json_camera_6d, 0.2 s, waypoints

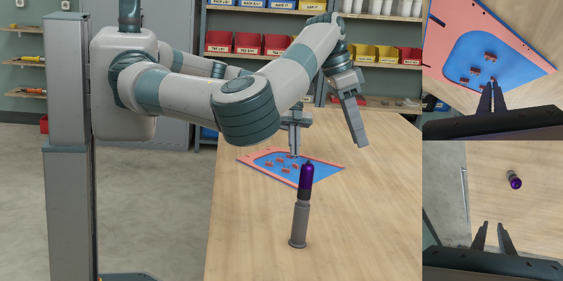R 338 -3 1047, 36 90 23, 6 -26 96, 27. L 308 50 1701, -5 94 -34, 99 10 12, 6. Base. Camera 632, 6 -94 -33
{"right": {"position": [0.338, -0.003, 1.047], "rotation": [-0.929, 0.339, 0.146, 0.055, -0.263, 0.963], "gripper": 0.027}, "left": {"position": [0.308, 0.050, 1.701], "rotation": [-0.142, 0.334, 0.932, 0.989, 0.098, 0.115], "gripper": 0.006}, "base": [0.000, 0.000, 0.000]}

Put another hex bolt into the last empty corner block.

{"right": {"position": [0.338, -0.003, 1.047], "rotation": [-0.929, 0.339, 0.145, 0.055, -0.262, 0.964], "gripper": 0.027}, "left": {"position": [0.307, 0.058, 1.701], "rotation": [-0.142, 0.334, 0.932, 0.988, 0.097, 0.116], "gripper": 0.000}, "base": [0.000, 0.000, 0.000]}
